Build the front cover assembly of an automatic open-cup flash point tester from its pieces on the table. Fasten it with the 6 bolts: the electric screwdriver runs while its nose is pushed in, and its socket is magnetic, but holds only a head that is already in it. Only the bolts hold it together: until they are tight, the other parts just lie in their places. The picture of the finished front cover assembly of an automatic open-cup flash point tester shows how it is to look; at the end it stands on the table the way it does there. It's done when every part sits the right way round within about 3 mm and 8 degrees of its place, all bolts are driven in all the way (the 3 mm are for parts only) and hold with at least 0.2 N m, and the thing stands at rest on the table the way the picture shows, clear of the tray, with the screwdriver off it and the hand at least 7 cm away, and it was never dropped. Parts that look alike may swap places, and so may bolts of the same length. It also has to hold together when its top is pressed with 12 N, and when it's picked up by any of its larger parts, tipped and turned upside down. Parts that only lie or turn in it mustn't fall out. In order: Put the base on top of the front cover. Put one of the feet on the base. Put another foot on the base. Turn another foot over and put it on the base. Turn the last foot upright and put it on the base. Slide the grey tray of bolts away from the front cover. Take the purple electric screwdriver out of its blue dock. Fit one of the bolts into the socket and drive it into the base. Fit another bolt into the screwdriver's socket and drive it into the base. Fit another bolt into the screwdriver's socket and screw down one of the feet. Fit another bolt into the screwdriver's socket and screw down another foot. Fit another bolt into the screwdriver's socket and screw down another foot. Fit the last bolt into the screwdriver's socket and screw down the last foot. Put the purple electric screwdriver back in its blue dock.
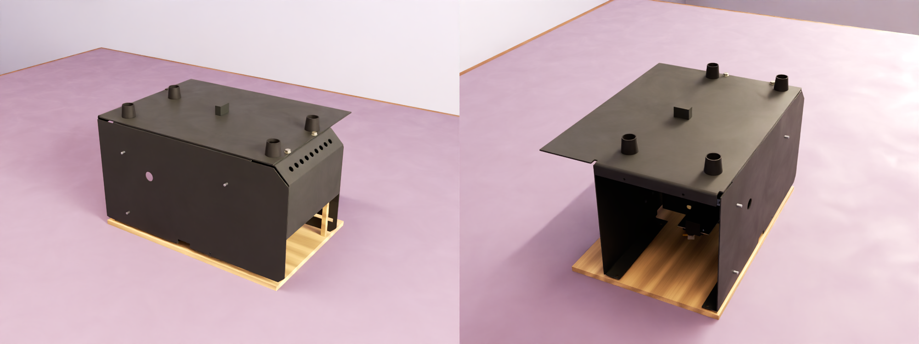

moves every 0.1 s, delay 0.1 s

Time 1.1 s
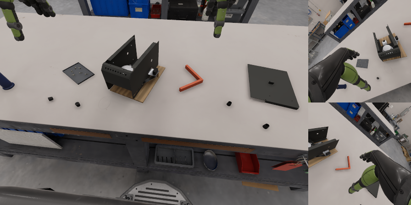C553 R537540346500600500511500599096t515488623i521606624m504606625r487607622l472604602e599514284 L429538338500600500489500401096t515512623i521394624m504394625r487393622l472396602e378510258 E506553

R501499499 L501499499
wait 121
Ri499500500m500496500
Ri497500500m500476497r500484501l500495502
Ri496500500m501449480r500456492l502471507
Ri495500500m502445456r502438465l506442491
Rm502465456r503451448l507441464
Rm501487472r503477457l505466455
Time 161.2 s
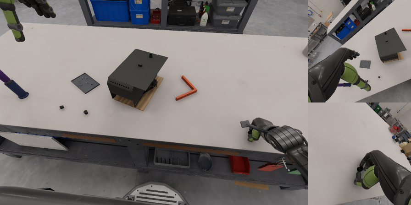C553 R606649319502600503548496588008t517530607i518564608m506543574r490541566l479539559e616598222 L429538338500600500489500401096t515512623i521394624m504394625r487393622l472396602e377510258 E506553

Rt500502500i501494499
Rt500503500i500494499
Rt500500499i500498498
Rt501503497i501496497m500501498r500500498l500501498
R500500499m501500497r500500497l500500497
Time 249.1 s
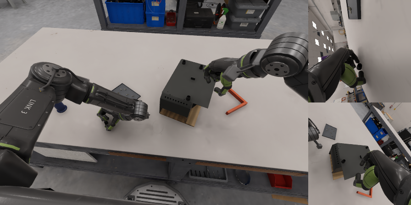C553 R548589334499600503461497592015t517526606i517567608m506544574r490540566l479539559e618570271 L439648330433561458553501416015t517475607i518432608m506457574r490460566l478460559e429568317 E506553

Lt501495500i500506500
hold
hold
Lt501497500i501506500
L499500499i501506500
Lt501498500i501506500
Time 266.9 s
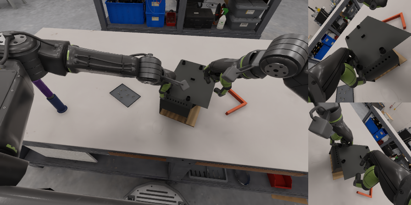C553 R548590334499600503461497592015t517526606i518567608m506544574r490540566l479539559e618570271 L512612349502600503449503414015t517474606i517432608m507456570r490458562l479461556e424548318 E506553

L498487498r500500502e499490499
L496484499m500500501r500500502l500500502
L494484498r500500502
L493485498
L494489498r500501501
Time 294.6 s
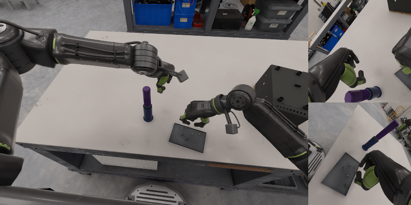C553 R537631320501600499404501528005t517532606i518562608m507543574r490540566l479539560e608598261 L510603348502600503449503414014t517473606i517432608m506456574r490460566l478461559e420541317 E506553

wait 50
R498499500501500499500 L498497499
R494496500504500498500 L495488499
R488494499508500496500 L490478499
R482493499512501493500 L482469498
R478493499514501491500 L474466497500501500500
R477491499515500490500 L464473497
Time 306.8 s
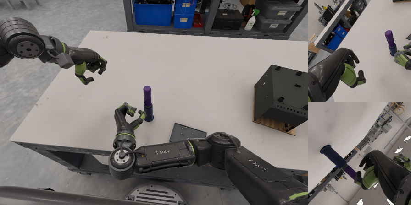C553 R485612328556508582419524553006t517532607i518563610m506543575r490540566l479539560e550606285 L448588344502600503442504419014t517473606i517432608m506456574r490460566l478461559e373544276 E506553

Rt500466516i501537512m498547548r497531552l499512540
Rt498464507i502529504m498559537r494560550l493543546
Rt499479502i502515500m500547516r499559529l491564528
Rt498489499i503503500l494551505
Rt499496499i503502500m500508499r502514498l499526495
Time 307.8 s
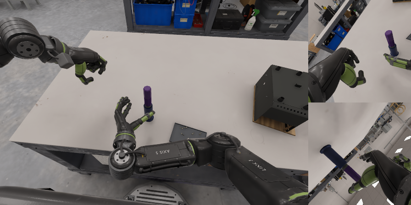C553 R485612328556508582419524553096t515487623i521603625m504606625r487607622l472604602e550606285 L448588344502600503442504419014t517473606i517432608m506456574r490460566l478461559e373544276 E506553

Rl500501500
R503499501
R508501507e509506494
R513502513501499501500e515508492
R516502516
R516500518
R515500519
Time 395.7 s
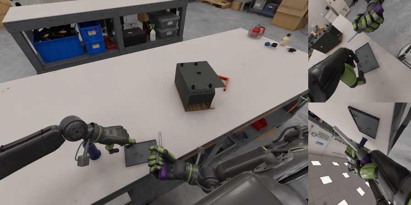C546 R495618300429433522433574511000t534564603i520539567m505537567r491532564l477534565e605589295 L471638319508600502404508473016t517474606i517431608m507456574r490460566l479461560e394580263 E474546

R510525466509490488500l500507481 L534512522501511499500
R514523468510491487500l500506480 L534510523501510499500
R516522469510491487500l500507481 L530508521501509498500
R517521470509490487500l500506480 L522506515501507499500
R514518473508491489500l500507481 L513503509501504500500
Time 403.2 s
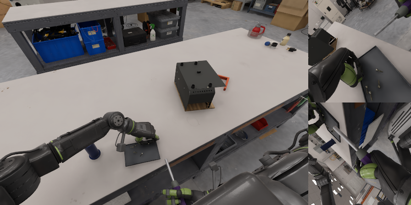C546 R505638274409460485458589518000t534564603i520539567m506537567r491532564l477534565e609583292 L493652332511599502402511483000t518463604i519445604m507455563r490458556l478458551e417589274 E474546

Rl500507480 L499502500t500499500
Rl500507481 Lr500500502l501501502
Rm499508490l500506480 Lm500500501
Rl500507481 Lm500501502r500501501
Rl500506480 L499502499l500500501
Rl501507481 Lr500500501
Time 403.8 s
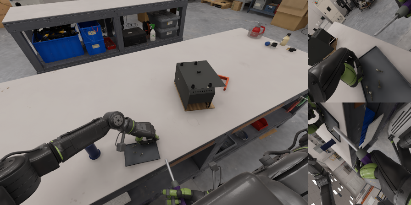C546 R505638274409460485458589518000t534564603i520539567m505537567r491532564l477534565e609583293 L493652332511599502402511483000t519463605i519444605m507456566r490458559l479459553e417588274 E474546

Rl500506480
Rr499510486l500507481
Rl500506480
Rl501507481
Rl500506480
Rl500507481
Rl500506480
Rl500507481
Rl500506480 Le529559470
Rl500507481 L499501499
Rl500506480 L493498499t500498500i500502500
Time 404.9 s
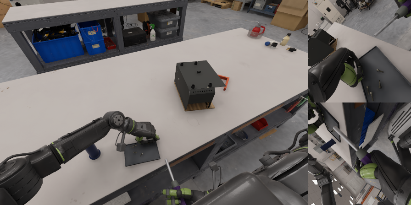C546 R505638273409460485458589518000t534564603i520539567m505537567r491532564l477534565e609583292 L494651331512599503402512485000t518462605i519444606m507456567r490458559l479459554e419594271 E474546

Rl501507481 L495490499t499498500i500503499m500499499r499500499l500500499
Rl500506480 L499486500m500499498r499499498l500500498
Rl501507481 L500488499t500498500m500499497r500499497l500499498
Rl500506480 L500500499i500502500r500499498
Rm500509490l500507481 Lt500498500
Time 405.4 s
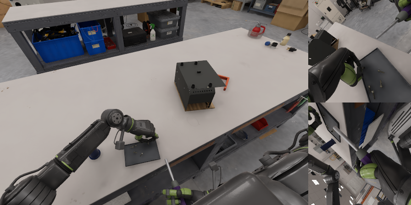C546 R505638273409460485458589518000t534564603i520539567m505537567r491532564l477534565e609583292 L492647331511599502402511483000t518460604i519446606m507455564r490457557l478459552e423602267 E474546

Rl500506480
Rl500507481 Lt500498499i500502499
Rl500506480 Lt500498499
Rl500507481 L499499499
Rl500506480
Rl500507481 L500499500
Rl500506480
Rl501507481 L500494499t500498500
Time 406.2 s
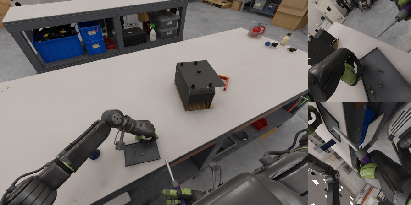C546 R505638273409460485458589518000t534564603i520539567m506537567r491532564l477534565e609583292 L492649332511599502402511483000t518459605i519447606m507455564r490457557l478458552e423602267 E474546

Ri501507490l500506480 L500489499
Rl501507481 L499490499m500500501
Rl500506480
Rl500507481
Rl500506480 Ll500501500
Rl500507481
Rl500506480
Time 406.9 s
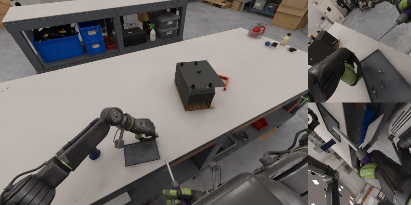C546 R505638273409460485458589518000t535564603i520539567m506537567r491532564l477534564e609583292 L492646331511599502402511483000t518459605i519447607m507455564r490457557l478459552e422601267 E474546

Rl500507481 L500499499
Rl500506480
Rl500507481
Ri500508491l500506480
Rm500508489r498510487l500507481
Rl500506480
Rl501507481
Rl500506480
Rl501507481
Rl501506480
Rl500507481
Rl500506480
Rm499508490l501505481
Rr499510486l501505480 L499498500t500499499r500501501l501500501
Rl501506481 L498497502t500504501i499496501m500500502r500502503l501501503
Rl501505480 L497495504t500511501i499488501m500501507r500501504
Rl501505481 L496495504t499514501i498485501m500501505r500501507l500501506
L497496503t500511500m499501507
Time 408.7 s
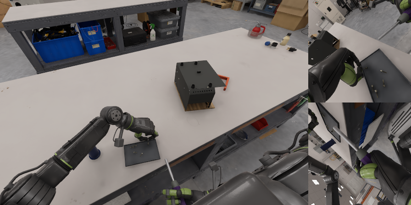C546 R505638273409460485458589518000t535564603i520539567m505537567r491532565l477534565e609583292 L491645333511599502402511483002t517465606i518440607m507456569r490459560l479460554e422600268 E474546

Lt500507501m499500505r500501505l500501504
Lt500503500r500500502l500500502
Lr500500501
Ri501507491 Lt500501500
L499499499
Rl500505480
Rl500505481
hold
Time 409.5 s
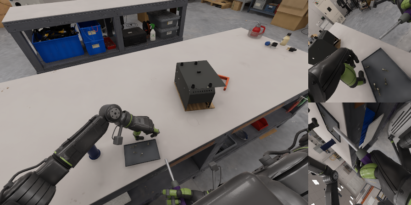C546 R505638273409460485458589518000t535564603i520539567m506537567r491532565l477534565e609583292 L491644334511599502402511483016t517475606i517431608m506456574r490459566l478461560e422600268 E474546

hold
hold
hold
hold
Rl501506481
Rm500508490
hold
Rl501505480
Rl501506481
Rl501505481
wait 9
Rl500505481
hold
hold
L499499498
L498503495501498500500
Rl501505481 L496509492501497500500
L496511492500497500500
L497509495
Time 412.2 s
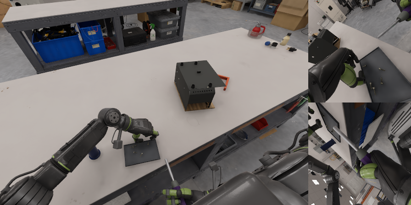C546 R505638273409460485458589518000t535564603i520539567m506537567r491532565l477534565e609583292 L490647332510599503402511481016t517475606i517431608m506456574r490459566l478461560e421602266 E474546

L499507497
L499507499
L499504499
hold
Rr498510486
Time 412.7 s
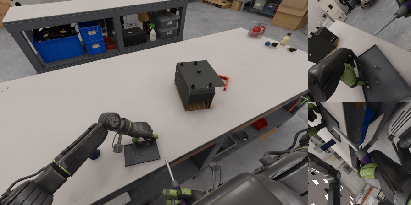C546 R505638273409460485458589518000t535564603i520539567m506537567r491532565l477534565e609583292 L489651331510599503403511480016t517475606i517431608m506456574r490459566l478461560e421604264 E474546

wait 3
L500500500
L500501499
L500502499
L499503499t500498500i500503500
Lt500498500i500502499m500500499l501500500
Rm499509490 Lt500495499i501504498m500500497r500500498l501500498
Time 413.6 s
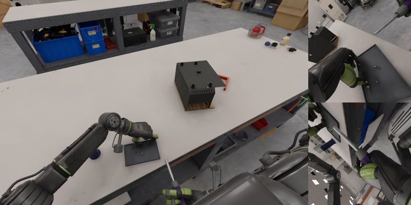C546 R505638274409460485458589518000t535564603i520539567m506537567r491532565l477534565e609583293 L489651331510599503403511480014t517474606i517433608m506456574r490459566l478461560e421604265 E474546

Rr499510486 L500502499t500493499i501506498r500500497
Lt500494499m500500497l501500497
Lt500496499m500500497r500500497
L500502499t499501502i499499502m500500503r500500503l500500502
Ri500508491 Lt499503501i499500501r500500503
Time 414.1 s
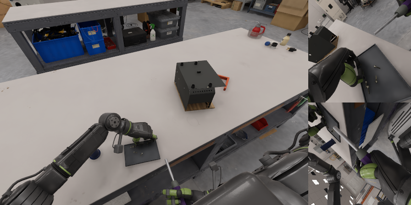C546 R505638274409460485458589518000t535564603i520539567m505537567r491532565l477534565e609583292 L489651331510599503403510480006t518468604i518438606m506457570r490460563l479461557e421604265 E474546

Lt499500501i500503500m500500501r500500501l500500501
Lt500497500i501506498m500500497r500500497l500500497
L499502500t500496500i501506498l500500497
Rm500508490 Lt500496499i501505498m500500497r500500497
Lt500497500i500503500m500500497r500500497l501499498
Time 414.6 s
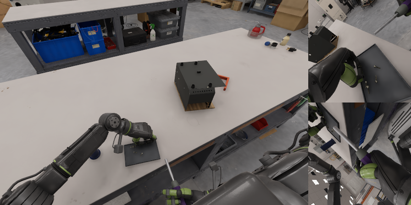C546 R505638274409460485458589518000t534564603i520539567m505537568r491532565l477534565e609583293 L489652331510599503403510479001t518465604i519443605m506457569r490460562l479461556e421604265 E474546

Lt500497500i500503500m500500497l501499498
Ri501507490 L500501499m500500497r500500497l500499498
Lt500497500i501503499m500500497r500499497l500500498
L500501499t500497500i501503499l500500498
L500502499t500497500i501503499m500499498r500499498l500499498
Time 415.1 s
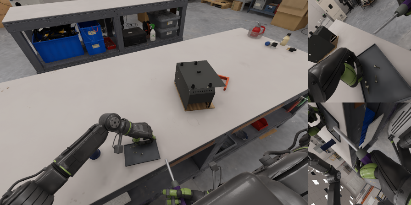C546 R505638274409460485458589518000t534564603i520539567m505537567r491532565l477534565e609583292 L489652331510599503403511480000t519462603i519446605m506457565r490459558l479460553e421604264 E474546

Lt500497500i500503500
Lm500499499r499499499l500499499
Lm500499499
Lt500497500i501503499r500499499
Lt500496500i501504499r500499499
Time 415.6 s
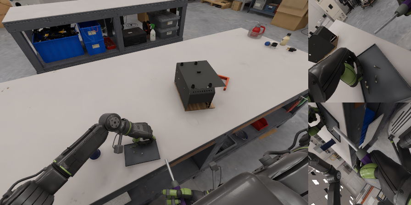C546 R505638274409460485458589518000t534564603i520539567m505537567r491532565l477534565e609583293 L490652331510599503403511480000t519461604i519447606m506455563r490458557l478458551e421604265 E474546

Rm500508489
L499503499i500504498
hold
hold
Lt500499500i500502499m500500501r500500501
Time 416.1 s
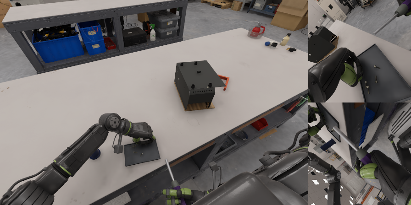C546 R505638274409460485458589518000t534564603i520539567m506537567r491532565l477534565e609583293 L490652331511599503403511480000t518460604i519447606m506455563r490457556l478458551e421604265 E474546

Lm500500502r500500502l500501501
Lm500501503r500501502l500501502e520519489
Lr500501502
L499499498m500500502
Ri500508491 L499494498
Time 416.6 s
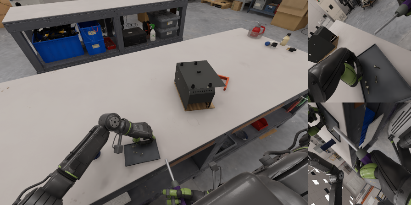C546 R505638274409460485458589518000t534564603i520539567m506537567r491532565l477534565e609583293 L489652331511599503403511480000t518461604i519447606m506456565r490458558l478459553e426609262 E474546

L499489499
L499487500t500498500i501503499
L499490500m500500499r500499499l501500499
Lm500500498r500499498l501499499
Lt500497499
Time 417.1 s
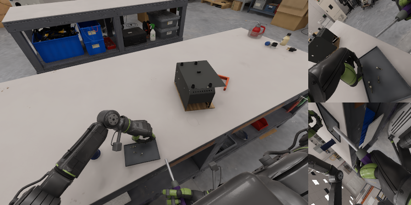C546 R505638273409460485458589518000t534564603i520539567m506537567r491532565l477534565e609583292 L489647331510599503403511480000t518461605i520448607m506456565r490458558l479459553e425608263 E474546

Rm499509490r498510486
Li500503498
hold
Ri501507491
hold
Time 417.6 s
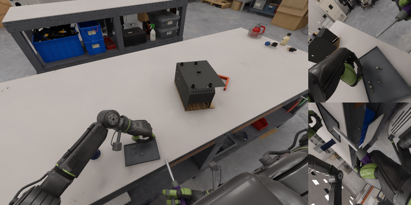C546 R505638273409460485458589518000t534564603i520539567m505537567r491532565l477534565e609583292 L489647331510599503403511480000t518461605i519448607m506456564r490458557l479458552e425608262 E474546

hold
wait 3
R498499499r499510485 L500498498
R492499496 L499494492
R483500493500501499500 L498490485498500500500
R475501491500502499500 L497493475495500501500
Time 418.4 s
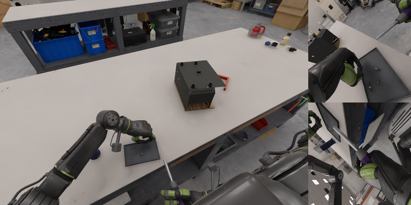C546 R501638272409460486458589518000t534564603i520539567m505537567r491532564l477534565e608586291 L489645328510599502403510480000t518461605i519448607m506456564r490458557l479458552e423608261 E474546

R472502490500502499500 L496499467493499502500
R470503489500502499500 L496503465493499502500
R470502489501503499500m500508489 L497504467493500502500
R472501491 L498507476495501502500
R475501493500502499500 L499509487497500501500
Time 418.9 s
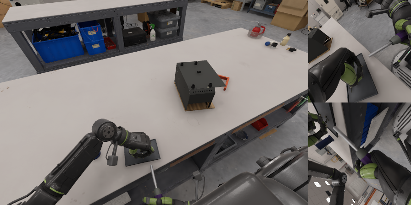C546 R486640268409461490459589520000t534564603i520539567m505537567r491532564l477534565e602601284 L487647311506599490402504478000t518461605i519448607m506456564r490458557l479458552e418612254 E474546

R483503499r498510486 L499506495
R491506504
R497505504
hold
hold
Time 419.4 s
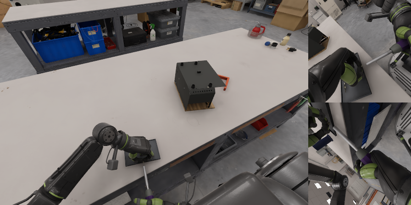C546 R481642268408461491460589521000t534564603i520539567m505537567r491532564l477534565e599605281 L487649310506599489403504478000t518461605i519448607m506456564r490458557l479458552e418613253 E474546

hold
R500499499500500499500
hold
Rr499510486
R499499500i501507490
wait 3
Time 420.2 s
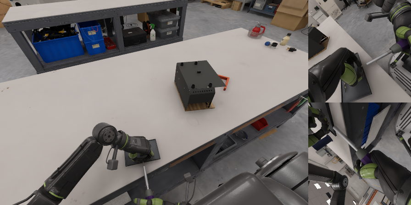C546 R481642268408461491460589520000t535564603i520539567m506537567r491532564l477534564e600605281 L487649310506599489403504478000t518461605i519448607m506456564r490458557l479458552e418613253 E474546

L498502499500501500500
L497504499
L498504498
Rm500509490 L499503498
hold
Ri500508491
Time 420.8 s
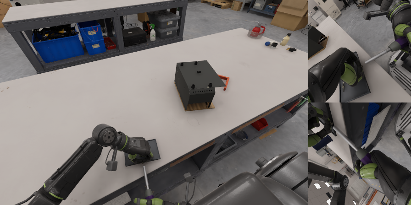C546 R481642268408461491460589520000t535564603i520539567m506537567r491532564l477534564e600605281 L487651310506599489402504479000t518461605i519448607m506456564r490458557l479458552e418613252 E474546

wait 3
Lt500496498
Rm499508490 L499501499t501495498i501505498m500499499l500500499
L499502499r500499499
hold
Lt500495497
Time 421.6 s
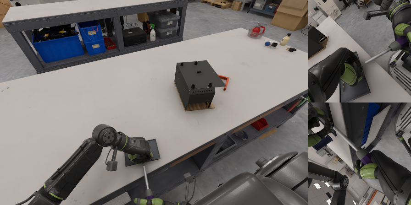C546 R481642268408461491460589520000t535564603i520539567m505537567r491532564l477534565e600605281 L487651310506599489402504479000t518461605i520448607m506455563r490457557l478458551e418613252 E474546

hold
Lm500500499
hold
Ri501507491
Rr498510487
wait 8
R499500501
R498501503
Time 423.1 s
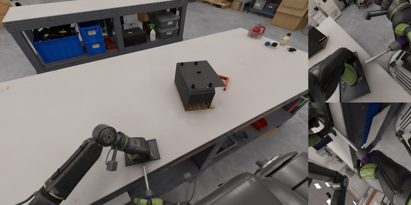C546 R481642269408461491460589520000t535564603i520539567m505537567r491532565l477534565e599605281 L487651310506599489402504479000t518461605i520448607m506455562r490457556l478458551e418613252 E474546

R498501505
R498501505
R499500504m500508490r499510486
hold
R499499502
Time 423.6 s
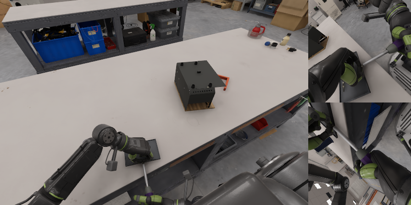C546 R480642271408461491460589520000t535564603i520539567m505537567r491532564l477534565e599605283 L487651310506599489402504479000t518461605i520448607m506455562r490457556l478458551e418613252 E474546

hold
R499500502
R499500502
R499500503
R498499504
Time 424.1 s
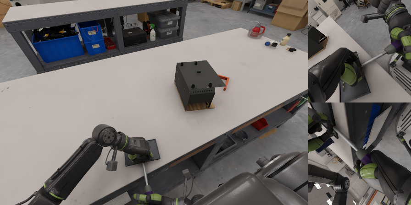C546 R480642272408461491460589520000t535564603i520539567m506537567r491532564l477534565e599605283 L487651310506599489402504479000t518461605i520448607m506455562r490457556l478458551e418613252 E474546

R497499505 Lt501494497
R496499508
R496499508
R497499506
hold
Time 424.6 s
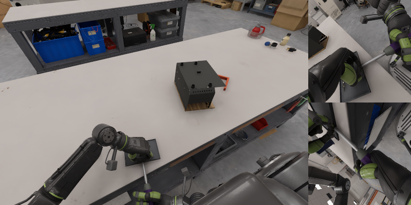C546 R479643274408461492461590520000t535564603i520539567m505537567r491532564l477534564e598605284 L486651311506599489402504479000t518461605i520448607m506455562r490457556l478458551e418613252 E474546

hold
Lt502494497
R498498505
R498498504
R500498502
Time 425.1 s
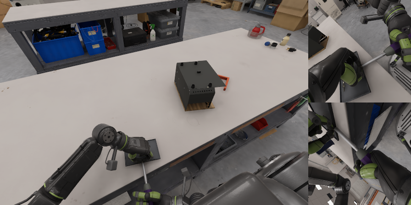C546 R479643274408461493461590520000t535564603i520539567m505537567r491532564l477534564e598606284 L486651311506599489402504479000t518461605i520448607m506455562r490457556l478458551e418613253 E474546

R501497500
R500497499
R500498499
R499499499m500508489
R499499498
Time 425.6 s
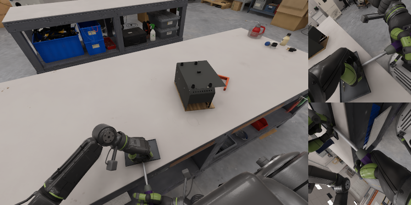C546 R480643272408461492460590520000t535564603i520539567m506537567r491532564l477534565e598605283 L487651310506599489402504479000t518461605i520448607m506455562r490457556l478458551e418613252 E474546

hold
Rl499507480
Rl499507481
Rl499507480
Rl500507481 Li500504498
R500499499l500507480
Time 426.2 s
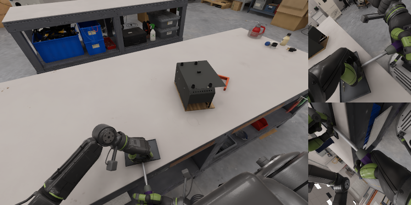C546 R480642272408461491460589520000t535564603i520539567m506537567r491532564l477534564e598605283 L487651310506599489402504479000t518461605i520448607m506455562r490457556l478458551e418613252 E474546

R501499499l500507481
R501499498l500507480
Rl500507481
Rl500507480
Rl500507481
Rm499509490l500507480
Rl500507481
Rl500507480 Lt501495498i501503499
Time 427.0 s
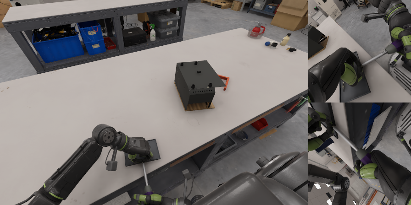C546 R480642271408461491460589520000t535564603i520539567m505537567r491532564l477534565e599605283 L487651310506599489402504479000t518461605i519448607m506455562r490457556l478458551e418613252 E474546

Ri500508491l500507481 Lt501496498i500502499
Rl500507480 Lt501497498m500500501
Rl500507481 Lt500497499m500501502r500501501l500500501
Rl500507480 Lt500498499i500501500m500501503r500501502l500501502
Rl500507481 Lm500501503
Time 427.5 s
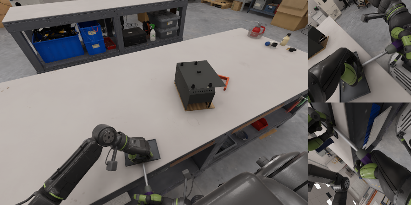C546 R480642271408461491460589520000t534564603i520539567m505537567r491532564l477534565e599605283 L487651310506599489402504479000t519461605i519448607m506456564r490457557l478458552e418613252 E474546

Rl500507480 Lm500500503r500501502l501501502
Rl500507481
R500499498l500507480 Lm500500502r500501502
R501499495l500507481 Ll500500501
R502499492l500507480
R502499491l500507481 Lm500500501l500500501
